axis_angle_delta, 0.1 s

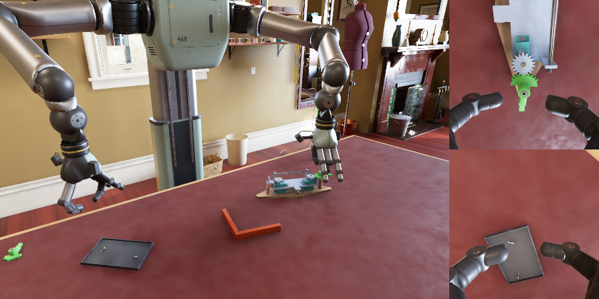R 377 -467 865, -1 1 -100, -58 82 1, 34, tips 0 -27 129, 23 101 131, 0 25 131, -23 101 131. L 535 235 846, -3 2 -100, -88 48 3, 45, tips 0 32 129, 23 -102 129, 0 -30 131, -23 -102 129. Base. Camera 1122 -517 1256, -79 50 -35, 54 84 -2

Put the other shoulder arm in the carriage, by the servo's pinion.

right position: -1.3 -4.7 -1.0; rotation: -0.02 -0.02 -1.00 14.3; gripper: 3.8; thumb: 0.0 -0.3 0.0; index: 0.0 0.2 -0.2; middle: 0.0 0.2 0.0; ring: 0.0 0.2 -0.2
left position: 0.0 0.0 0.0; gripper: 4.5; thumb: 0.0 0.0 0.0; middle: 0.0 0.0 0.0; ring: 0.0 0.0 0.0
base: 0.0 0.0 0.0
